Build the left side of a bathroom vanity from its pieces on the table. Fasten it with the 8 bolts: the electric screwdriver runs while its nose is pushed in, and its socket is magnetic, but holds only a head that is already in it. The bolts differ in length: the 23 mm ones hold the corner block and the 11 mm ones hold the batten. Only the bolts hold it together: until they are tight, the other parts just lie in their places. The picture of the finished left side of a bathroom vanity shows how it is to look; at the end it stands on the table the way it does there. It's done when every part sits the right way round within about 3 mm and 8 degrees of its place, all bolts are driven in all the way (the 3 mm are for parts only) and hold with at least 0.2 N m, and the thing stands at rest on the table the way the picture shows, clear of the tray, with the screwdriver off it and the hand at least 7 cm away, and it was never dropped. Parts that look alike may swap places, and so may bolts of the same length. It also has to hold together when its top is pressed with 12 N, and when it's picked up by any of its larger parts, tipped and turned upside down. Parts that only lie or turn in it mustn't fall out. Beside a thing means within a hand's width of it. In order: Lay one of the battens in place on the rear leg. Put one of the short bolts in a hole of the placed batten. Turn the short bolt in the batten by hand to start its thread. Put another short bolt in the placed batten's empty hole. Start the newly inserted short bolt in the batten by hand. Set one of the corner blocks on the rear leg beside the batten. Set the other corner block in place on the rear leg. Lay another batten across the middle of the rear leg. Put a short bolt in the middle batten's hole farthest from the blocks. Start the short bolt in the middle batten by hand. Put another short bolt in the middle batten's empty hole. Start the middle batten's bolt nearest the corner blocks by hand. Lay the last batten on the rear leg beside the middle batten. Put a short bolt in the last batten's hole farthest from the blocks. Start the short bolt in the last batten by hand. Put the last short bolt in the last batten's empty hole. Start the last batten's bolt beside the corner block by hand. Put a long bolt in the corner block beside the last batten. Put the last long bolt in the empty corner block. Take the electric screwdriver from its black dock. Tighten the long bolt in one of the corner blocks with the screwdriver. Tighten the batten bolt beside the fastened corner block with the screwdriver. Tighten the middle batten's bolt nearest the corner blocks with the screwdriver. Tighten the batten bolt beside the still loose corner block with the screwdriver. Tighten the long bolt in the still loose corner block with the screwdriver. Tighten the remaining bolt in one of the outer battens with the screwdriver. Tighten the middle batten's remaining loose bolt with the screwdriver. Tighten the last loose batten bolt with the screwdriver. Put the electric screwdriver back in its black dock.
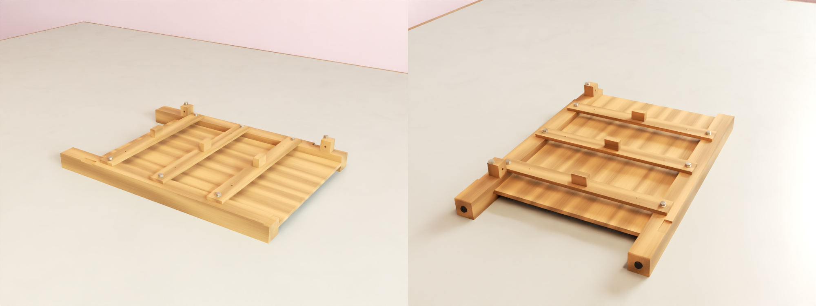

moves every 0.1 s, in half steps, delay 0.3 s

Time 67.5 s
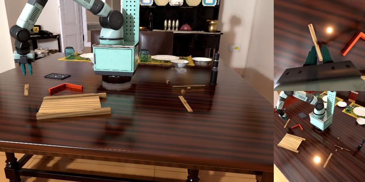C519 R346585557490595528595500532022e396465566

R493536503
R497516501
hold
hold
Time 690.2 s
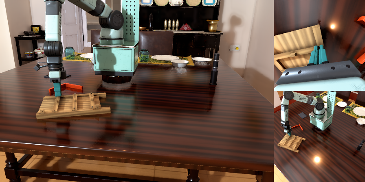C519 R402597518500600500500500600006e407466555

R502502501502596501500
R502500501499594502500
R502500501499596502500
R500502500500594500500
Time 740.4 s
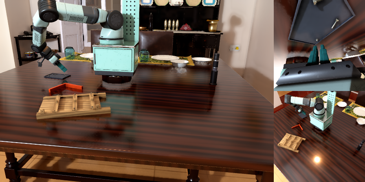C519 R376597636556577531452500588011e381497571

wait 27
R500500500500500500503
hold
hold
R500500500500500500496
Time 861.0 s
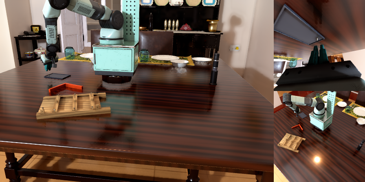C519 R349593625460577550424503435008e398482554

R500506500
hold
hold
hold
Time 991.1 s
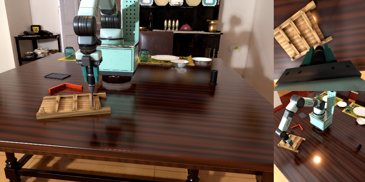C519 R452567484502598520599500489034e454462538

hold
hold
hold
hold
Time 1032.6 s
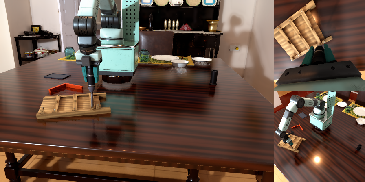C519 R452568483502598519599500489034e454462538

hold
R503506502
hold
R502506501
R502508501
hold
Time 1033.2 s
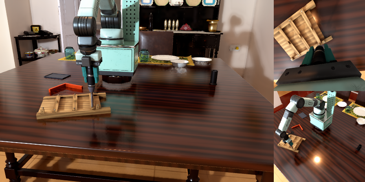C519 R452568483502598519599500489034e454463538

R503506502
hold
hold
hold
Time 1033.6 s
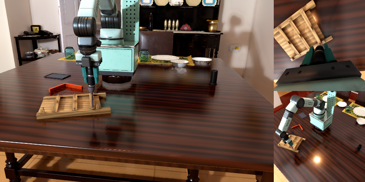C519 R451568483502598519599500489034e454463538

hold
hold
hold
hold
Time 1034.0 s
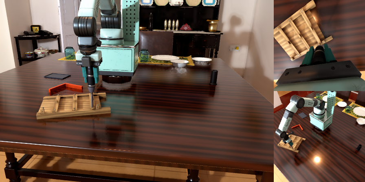C519 R451568483502598519599500489034e454463538

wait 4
R503500502
R503496502
hold
hold
hold
R502500501
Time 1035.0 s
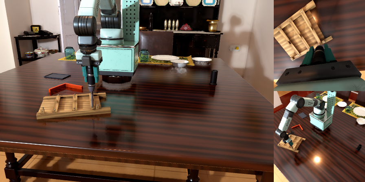C519 R452567483502598519599500489034e454462538

hold
hold
hold
hold
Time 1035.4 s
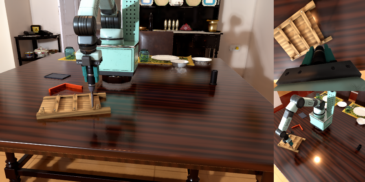C519 R452567483503598519599499489034e454462538

hold
hold
hold
hold
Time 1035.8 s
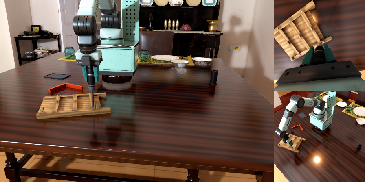C519 R452567483503598519599499489034e454462538

hold
hold
hold
hold
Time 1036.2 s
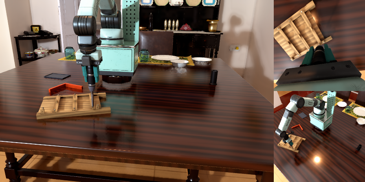C519 R452567483503598519599499489034e454462538

hold
hold
hold
hold
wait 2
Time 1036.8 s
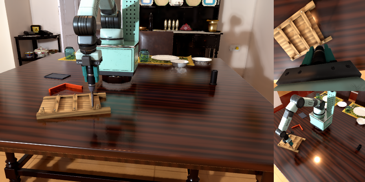C519 R452567483503598519599499489034e454462538

hold
hold
hold
hold
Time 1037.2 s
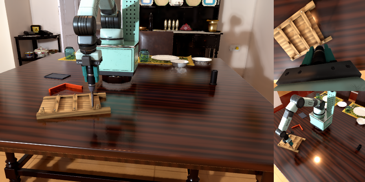C519 R452567483503598519599499489034e454462538

hold
hold
hold
hold
hold
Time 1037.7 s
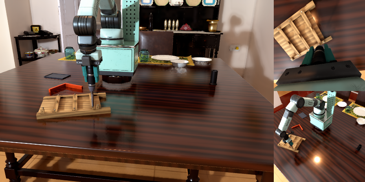C519 R452567483503598519599499489034e454462538

hold
hold
hold
hold
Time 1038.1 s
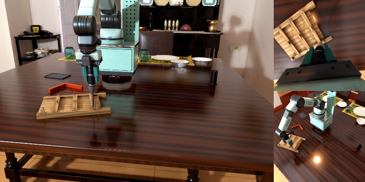C519 R452567483503598519599499489034e454462538

hold
hold
hold
hold
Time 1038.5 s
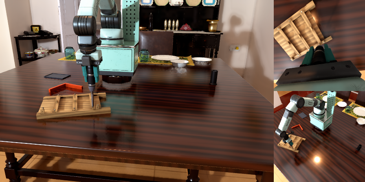C519 R452567483503598519599499489034e454462538

hold
hold
hold
hold
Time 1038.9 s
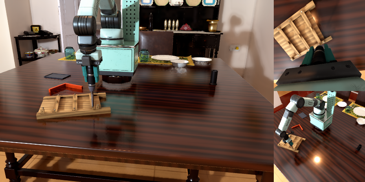C519 R452567484503598519599499489034e454462538

hold
hold
hold
hold
hold
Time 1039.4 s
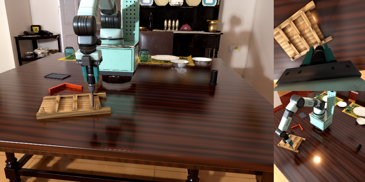C519 R452567484503598519599499489034e454462538

hold
hold
hold
hold
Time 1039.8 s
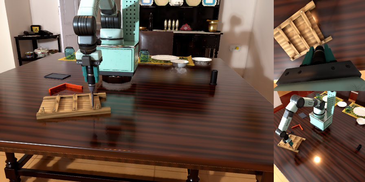C519 R452567484503598519599499489034e454462538

hold
hold
hold
hold
hold
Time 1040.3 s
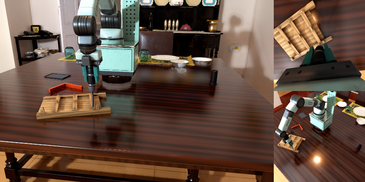C519 R452567484503598519599499489034e454462538

hold
hold
R500500500
hold
R502498501
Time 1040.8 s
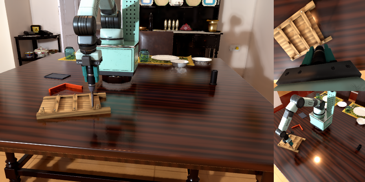C519 R452567484503598519599499489034e454462538

hold
R502500501
hold
hold
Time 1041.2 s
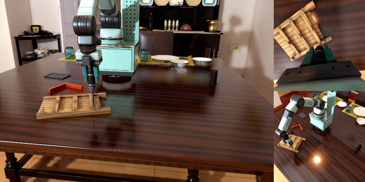C519 R452567484503598520599499489034e454462538

hold
hold
hold
hold
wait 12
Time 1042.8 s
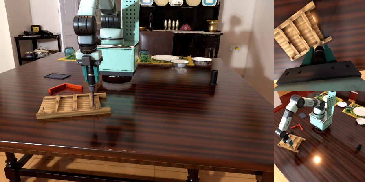C519 R452567484503598520599499489034e454462538

hold
hold
hold
hold
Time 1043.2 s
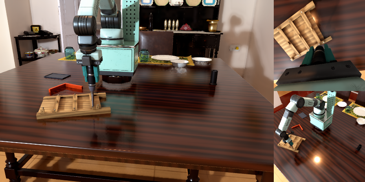C519 R452567484503598520599499489034e454462538

hold
hold
hold
hold
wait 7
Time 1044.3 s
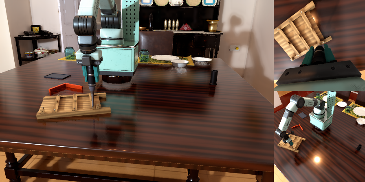C519 R452567484503598520599499489034e454462538

hold
hold
hold
hold
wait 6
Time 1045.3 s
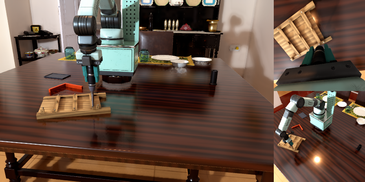C519 R452567484503598520599499489034e454462538

hold
hold
hold
hold
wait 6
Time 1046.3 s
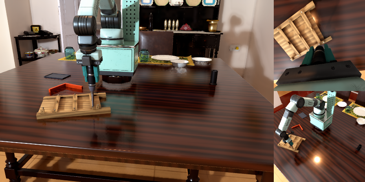C519 R452567484503598520599499489034e454462538

R500502500
R500504500
R500506500
R502508501
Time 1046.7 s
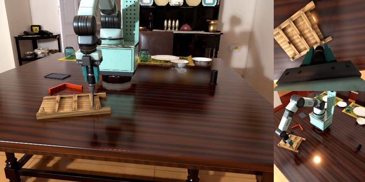C519 R452567484503598520599499489034e454462538

hold
hold
R503506502
hold
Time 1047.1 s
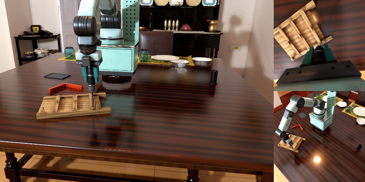C519 R452568483502598519599500489034e454462538

hold
hold
R503506502
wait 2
R503506502
R503508502
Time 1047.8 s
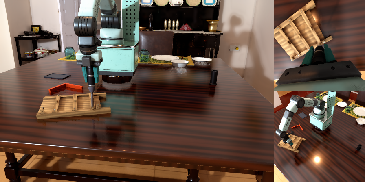C519 R452568483502598519599500489034e455462538

hold
R503506502
hold
hold
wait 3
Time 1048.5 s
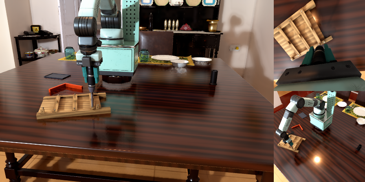C519 R452568483502598519599500489034e455463538

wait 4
R503500502
R503496502
hold
hold
R502502501
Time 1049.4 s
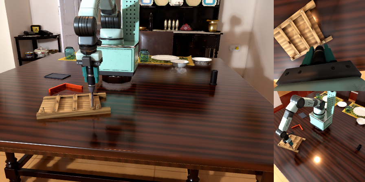C519 R452567483502598519599500489034e455462538

R502500501
hold
hold
hold
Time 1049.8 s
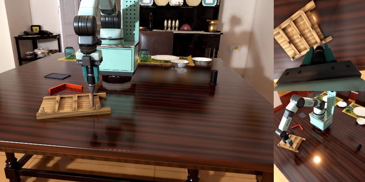C519 R452567484502598519599500489034e454462538

hold
hold
hold
hold
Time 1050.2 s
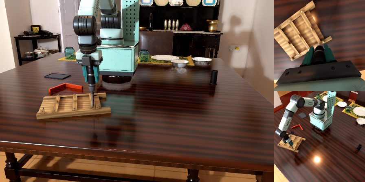C519 R452567484503598519599499489034e454462538

hold
hold
hold
hold
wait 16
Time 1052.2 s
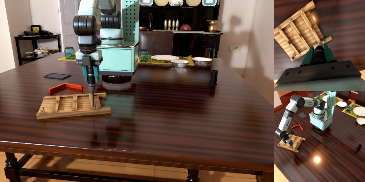C519 R452567484503598519599499489034e454462538

hold
hold
hold
hold
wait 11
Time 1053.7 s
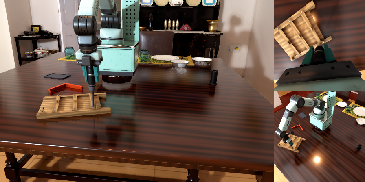C519 R452567484503598519599499489034e454462538

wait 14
R500498500
R500496500
R500492500
R500490500
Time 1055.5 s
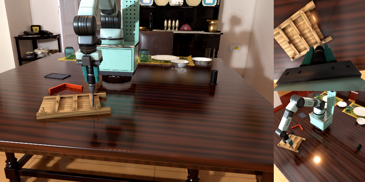C519 R452567484503598520599499489034e454462538

R500488500
R500488500
R499490494
R498494489497500501500
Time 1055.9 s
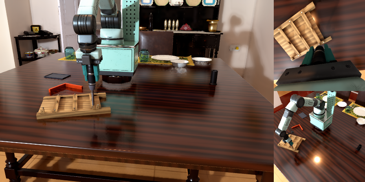C519 R452565484503598520599499489034e454461539

R498498489
R498500489
hold
R499500497
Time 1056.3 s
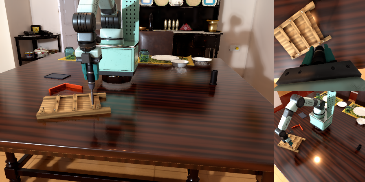C519 R452564482503598519599499489034e454461539

R500500500
hold
hold
hold
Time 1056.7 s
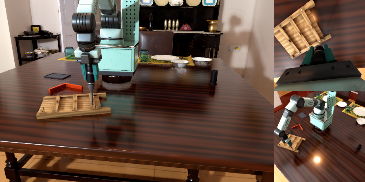C519 R452565481503598519599499489034e454462538

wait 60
R498500503
R497504508
R495504511
R495504511
R497504508
R499502504
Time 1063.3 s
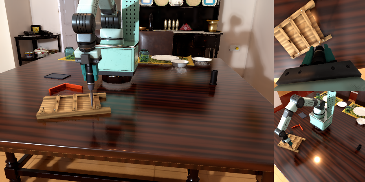C519 R451566483503598519599499489034e454462539

hold
R500500500
hold
R500502500
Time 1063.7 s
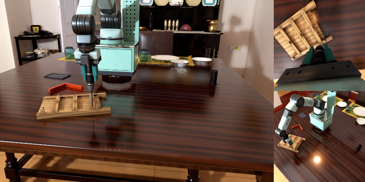C519 R451566484503598519599499489034e453461539

hold
hold
R500500500
hold
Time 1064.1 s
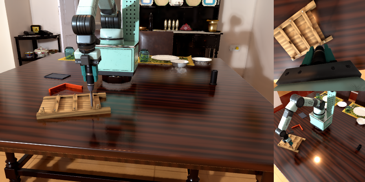C519 R451567484503598519599499489034e453461539

hold
R500502500
R500500500
hold
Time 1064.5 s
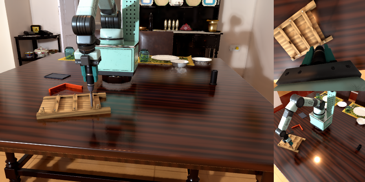C519 R451567484503598519599499489034e453461539

hold
hold
hold
R501500498
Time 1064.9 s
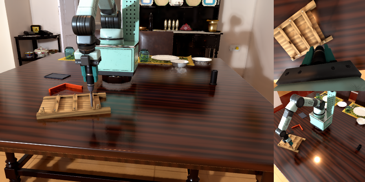C519 R451567484503598519599499489034e453461539

R503500499
R504500501
hold
R503500499
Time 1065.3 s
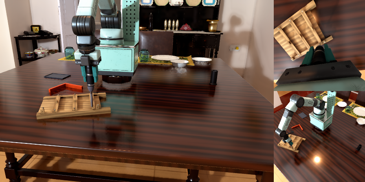C519 R451567484503598519599499489034e454462539

R504500501
hold
hold
hold
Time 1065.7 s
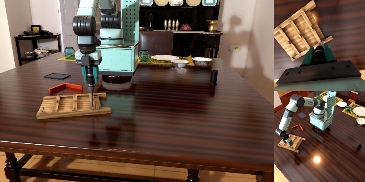C519 R451567484503598519599500489034e454462539

R503500499
hold
hold
hold
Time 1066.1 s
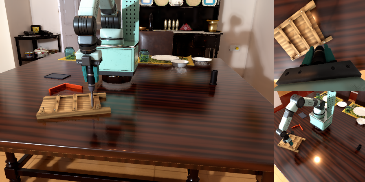C519 R452567484502598519599500489034e454461539

hold
hold
hold
hold
hold
